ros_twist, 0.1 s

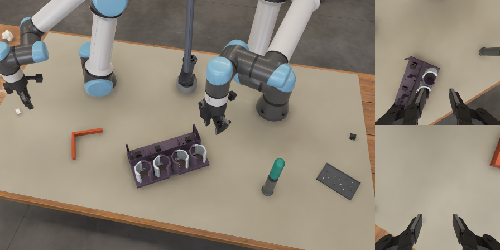R 322 -632 880, 0 1 -100, 79 61 1, 57. L 400 174 1021, 0 0 -100, 59 81 0, 45. Camera 1122 219 2011, -58 -11 -81, -19 98 0

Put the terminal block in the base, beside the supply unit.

right_twist: {linear: {x: -0.024, y: -0.221, z: -0.029}, angular: {x: -0.01, y: -0.03, z: -0.57}}
right_gripper: {position: 0.057}
left_twist: {linear: {x: 0.000, y: 0.001, z: 0.000}, angular: {x: 0.00, y: 0.00, z: 0.00}}
left_gripper: {position: 0.045}
